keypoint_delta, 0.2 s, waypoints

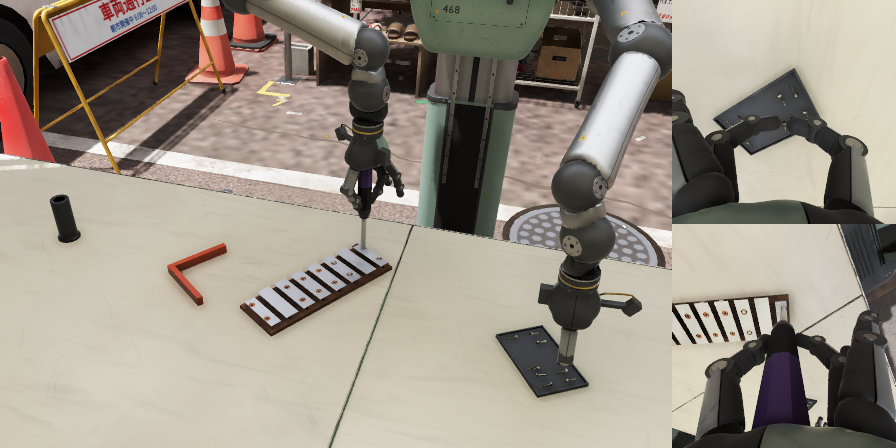R 64 668 1091, 0 100 0, 76 0 65, 22, tips 0 -21 144, 23 87 142, 0 18 145, -23 78 145. L 384 758 751, 5 100 -2, -34 0 -94, 6, tips 0 12 129, 23 -103 129, 0 -11 131, -23 -102 129. Base. Camera 808, 0 56 83, 100 -1 0

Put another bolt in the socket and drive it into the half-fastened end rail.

R500504500510501512487501492t500524490i500502498m500467483r500500500 L500500500502500504498500495t500500500i500500500m500500500r500500500 B500500500
